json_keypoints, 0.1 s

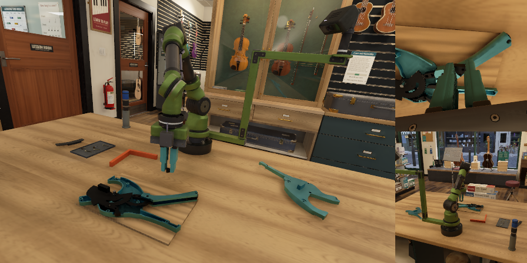R 398 77 107, 1 1 -100, -25 97 0, 14. Camera 854 318 388, -89 -32 -31, -37 93 9
{"arm": {"points": [397.7, 76.0, 226.8, 402.7, 60.2, 106.8, 394.2, 93.5, 106.9]}}

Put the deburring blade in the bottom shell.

{"arm": {"points": [400.2, 27.4, 222.6, 402.1, 13.8, 102.5, 400.5, 42.4, 102.7]}}
